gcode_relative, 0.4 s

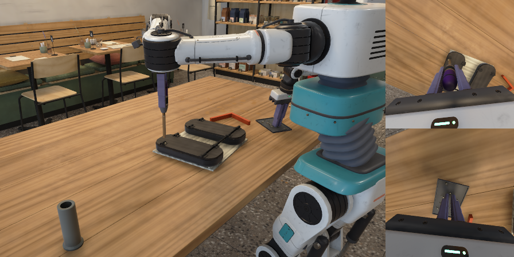R 396 -151 21, 22 -3 -97, 14 99 0, 8. L 452 383 205, 1 0 -100, 80 -60 0, 32. Base. Camera -483 880 565, 76 -51 -40, -55 -83 0

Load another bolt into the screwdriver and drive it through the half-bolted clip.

T1 G91 G1 X-0.1 Y0.4 Z-3.2 A0.0 B0.0 C0.0 S9.0
T2 G91 G1 X0.0 Y0.0 Z0.0 A0.0 B0.0 C0.0 S0.0
